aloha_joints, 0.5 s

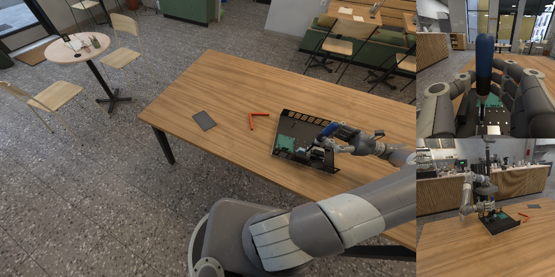R joints 63 67 19 68 -11 145 -102, 530 -266 192, 18 98 -1, 98 -18 -2, 26, tips 0 -29 175, 30 20 177, 0 20 178, -30 20 178. Torso joints 684. Base. Head 12 56. Camera 10 171 782, 55 12 -83, 21 -98 0
[1.091, 1.172, 0.324, 1.178, -0.186, 2.523, -1.774, 0.17, 0.000, -0.029, 0.175, 0.030, 0.020, 0.177, 0.000, 0.020, 0.178, -0.030, 0.020, 0.178, 0.684, 0.000, 0.000, 0.000, 0.209, 0.977]

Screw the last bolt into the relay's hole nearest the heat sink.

[1.085, 1.172, 0.317, 1.191, -0.171, 2.506, -1.773, 0.07, 0.000, -0.006, 0.167, 0.030, 0.008, 0.173, 0.000, 0.005, 0.172, -0.030, 0.007, 0.173, 0.685, 0.000, 0.000, 0.000, 0.209, 0.977]
